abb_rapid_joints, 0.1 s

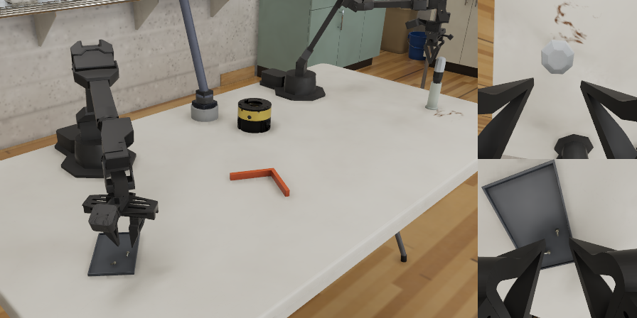R joints -24 32 79 0 70 28, 506 -672 43, 0 0 -100, 79 61 0, 30. L joints -29 27 58 0 95 -14, 487 707 192, 1 0 -100, 25 -97 0, 60. Camera 1310 -1138 703, -63 63 -45, 70 71 2
T_ROB_R: MoveAbsJ [-24.3,31.9,78.5,-0.1,69.8,28.1], vmax, fine, tool0;
T_ROB_R: g_MoveTo 30.0;
T_ROB_L: MoveAbsJ [-29.2,27.0,57.8,0.3,95.0,-14.5], vmax, fine, tool0;
T_ROB_L: g_MoveTo 59.8;

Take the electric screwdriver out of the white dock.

T_ROB_R: g_MoveTo 30.1;
T_ROB_L: MoveAbsJ [-29.2,27.1,57.6,0.3,95.0,-14.4], vmax, fine, tool0;
